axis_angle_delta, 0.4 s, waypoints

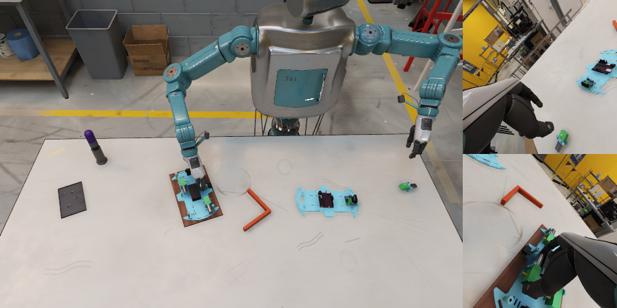R 445 -422 37, -10 -4 -99, 94 32 -11, 43, tips 15 8 124, 16 87 126, 6 45 63. L 459 360 223, 0 0 -100, -98 18 0, 23, tips 16 -21 124, 15 -73 125, 7 -44 74. Base. Camera 1229 -296 1148, -64 0 -77, 2 100 -1

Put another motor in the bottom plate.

right position: -0.1 0.2 0.0; gripper: 2.8; thumb: 0.1 1.7 -0.1; index: 0.1 -1.5 0.0; middle: 0.0 0.0 0.0
left rotation: 0.82 0.33 -0.47 0.1; gripper: 2.2; thumb: 0.0 -0.1 0.0; index: 0.0 0.0 0.0; middle: 0.0 0.0 0.0
base: 0.0 0.0 0.0
